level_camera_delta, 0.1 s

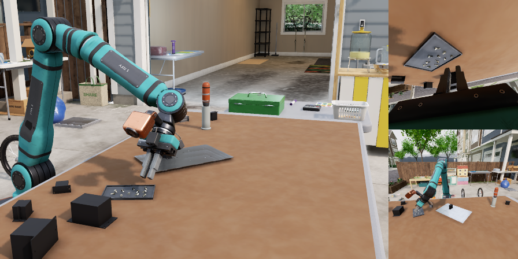R -135 412 1106, -30 77 -57, 88 -1 -47, 14. Camera 475, 0 25 97, 100 0 0

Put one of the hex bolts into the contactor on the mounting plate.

R500505499500500500500
